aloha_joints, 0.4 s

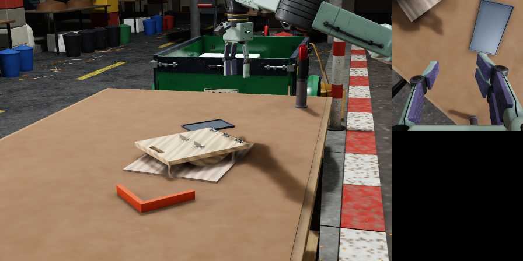R joints -39 111 83 96 69 95 -113, 717 -106 192, -1 2 -100, 80 -60 -2, 60. Torso joints 609. Base. Camera 386 1511 483, 27 -92 -28, -96 -27 -2
[-0.672, 1.934, 1.454, 1.679, 1.196, 1.664, -1.971, 0.50, 0.609, 0.000, 0.000, 0.000]

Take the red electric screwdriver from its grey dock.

[-0.540, 1.943, 1.400, 1.685, 1.180, 1.704, -1.727, 0.50, 0.609, 0.000, 0.000, 0.000]
